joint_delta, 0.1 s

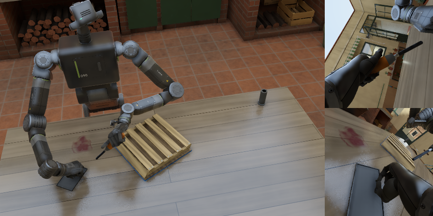R joints 43 20 -36 59 78 -98 -103, 453 -148 14, -3 9 -100, -54 84 9, 0, tips 18 41 106, 20 53 107, 7 45 63, -10 43 56, -22 42 51. L joints 33 41 -61 122 -28 -48 37, 500 87 203, 83 8 -55, -45 69 -57, 0, tips 65 -96 79, 21 -30 70, 6 -28 60, -11 -27 53, -27 -36 65. Torso joints 326. Base. Camera 1534 154 1415, -72 11 -68, 19 98 -4

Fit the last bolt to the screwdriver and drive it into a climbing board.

R428535574580524578631501t500504498i500495497m500500500r500500500l500500500 L501500500501504499500500t499500501i500501497m500498499r500499497l500500498
